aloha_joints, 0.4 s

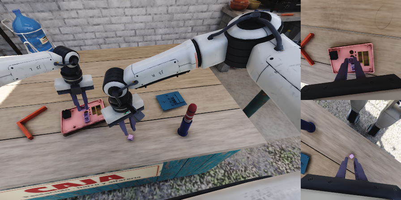R joints 96 6 -111 93 -85 70 -118, 406 21 73, 0 0 -100, -39 92 0, 25. L joints 90 23 -109 61 -87 81 53, 574 230 65, -5 17 -98, 24 -95 -18, 22. Torso joints 345. Base. Camera 146 -15 551, 64 -13 -76, -20 -98 0
[1.569, 0.395, -1.901, 1.064, -1.520, 1.419, 0.918, 0.17, 1.674, 0.111, -1.935, 1.621, -1.478, 1.218, -2.067, 0.19, 0.345, 0.000, 0.000, 0.000]

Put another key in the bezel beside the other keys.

[1.536, 0.381, -1.906, 1.033, -1.531, 1.393, 0.909, 0.00, 1.674, 0.111, -1.935, 1.621, -1.478, 1.218, -2.067, 0.19, 0.345, 0.000, 0.000, 0.000]
